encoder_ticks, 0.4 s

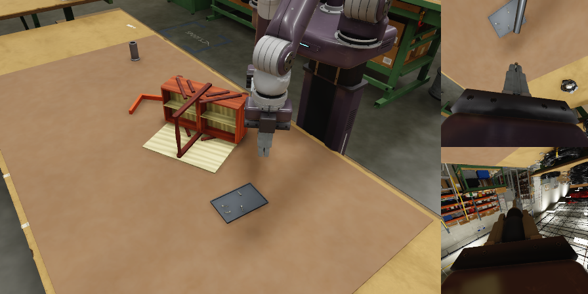R joints -47 38 48 103 1 -89 0, 387 159 303, 68 71 -17, -72 69 0, 34. L joints 14 39 16 83 0 41 34, 510 304 293, 1 1 -100, -74 68 -1, 2. Torso joints 848. Base. Camera 944 729 802, -45 -62 -64, -80 59 0
1510,2481,2589,3217,2056,1035,2051,34,2207,2495,2230,2988,2045,2514,2432,2,848,0,0,2048

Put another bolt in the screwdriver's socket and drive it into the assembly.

1499,2497,2605,3179,2050,1017,2049,0,2183,2443,2247,3067,2042,2475,2463,0,849,0,0,2048
